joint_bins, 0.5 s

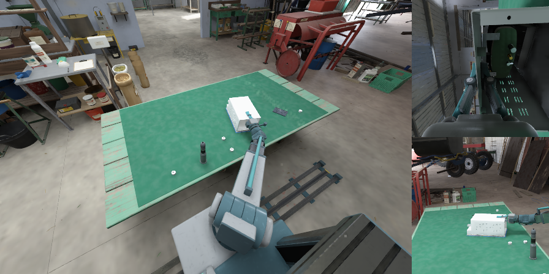R joints 55 71 77 45 118 -41 -33, 585 -523 133, 94 -33 5, 4 -2 -100, 0. Torso joints 580. Base. Head -28 50. Camera 23 133 806, 57 -31 -76, -47 -88 0

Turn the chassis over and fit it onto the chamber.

127 129 128 128 123 131 133 0 128 128 128 128 128 128
